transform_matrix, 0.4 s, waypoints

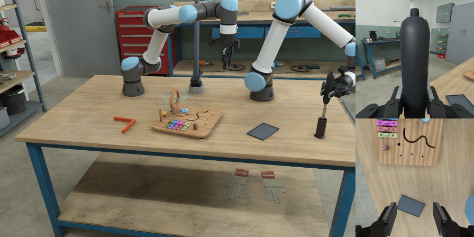R 440 225 330, 0 -2 -100, -98 18 0, 56. L 509 681 224, 76 -64 -9, -65 -76 1, 30. Camera 1915 318 796, -87 -21 -46, -21 98 -5
right matrix: -0.175 -0.984 -0.001 0.440 -0.984 0.175 -0.019 0.225 0.018 -0.002 -1.000 0.330; gripper: 0.056
left matrix: 0.071 -0.645 0.761 0.509 -0.049 -0.764 -0.643 0.681 0.996 0.008 -0.086 0.224; gripper: 0.030

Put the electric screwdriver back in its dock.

right matrix: -0.176 -0.984 -0.001 0.440 -0.984 0.176 -0.018 0.225 0.018 -0.002 -1.000 0.330
left matrix: 0.071 -0.653 0.754 0.509 -0.055 -0.758 -0.650 0.681 0.996 0.004 -0.090 0.216; gripper: 0.000
